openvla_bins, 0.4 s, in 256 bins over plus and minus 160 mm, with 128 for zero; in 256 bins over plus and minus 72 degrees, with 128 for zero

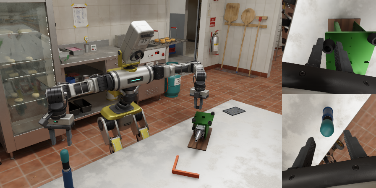R -328 199 1022, 1 93 36, -99 -3 10, 56. L 371 84 1605, 0 94 35, 81 21 -55, 23. Base. Camera 798, -1 -94 -35

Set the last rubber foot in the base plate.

128 128 128 128 128 128 130 130 139 132 128 128 128 0 128 128 128
